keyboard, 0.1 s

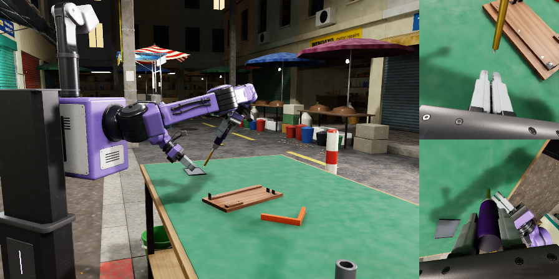R 51 194 1390, -52 85 3, -54 -30 -79, 31. L -78 340 1396, 74 67 -6, -8 0 -100, 7. Base. Camera 1203, 0 15 99, 100 0 0

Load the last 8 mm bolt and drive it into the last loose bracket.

R> d19 f3 s9 l3 x10 L> z2
